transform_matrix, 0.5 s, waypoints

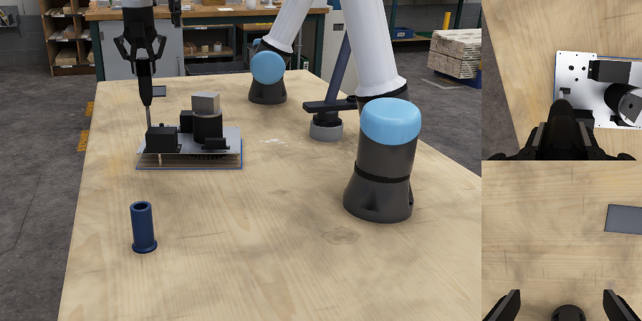R 398 -390 301, -2 -1 -100, 0 -100 1, 85. L 529 0 245, -1 -1 -100, -99 17 1, 34. Camera 562 1199 510, -22 -88 -41, -97 24 0
right matrix: 1.000 -0.002 -0.017 0.398 -0.002 -1.000 -0.009 -0.390 -0.017 0.009 -1.000 0.301; gripper: 0.085
left matrix: -0.172 -0.985 -0.014 0.529 -0.985 0.172 -0.008 0.000 0.010 0.012 -1.000 0.245; gripper: 0.034

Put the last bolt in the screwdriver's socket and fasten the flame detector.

right matrix: 1.000 -0.002 -0.017 0.399 -0.003 -1.000 -0.009 -0.390 -0.017 0.009 -1.000 0.301
left matrix: -0.172 -0.985 -0.015 0.528 -0.985 0.172 -0.010 0.000 0.013 0.013 -1.000 0.242; gripper: 0.024
